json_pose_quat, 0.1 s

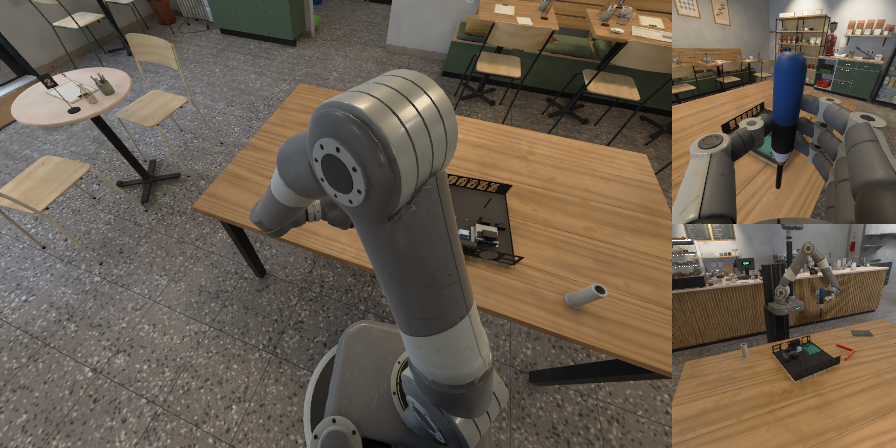R 434 130 302, 44 -90 -7, -90 -44 0, 25, tips 0 -24 175, 30 25 177, 0 25 177, -30 24 178. Base. Head 12 56. Camera 10 172 787, 55 12 -83, 21 -98 0
{"arm": {"position": [0.434, 0.130, 0.302], "rotation": [0.361, 0.620, -0.387, 0.579], "gripper": 0.025, "thumb": [0.000, -0.024, 0.175], "index": [0.030, 0.025, 0.177], "middle": [0.000, 0.025, 0.177], "ring": [-0.030, 0.024, 0.178]}, "base": [0.000, 0.000, 0.000], "head": [0.209, 0.977]}

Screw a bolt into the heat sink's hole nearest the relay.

{"arm": {"position": [0.437, 0.121, 0.302], "rotation": [0.366, 0.616, -0.393, 0.576], "gripper": 0.010, "thumb": [0.000, -0.001, 0.166], "index": [0.030, 0.013, 0.174], "middle": [0.000, 0.011, 0.173], "ring": [-0.030, 0.010, 0.173]}, "base": [0.000, 0.000, 0.062]}
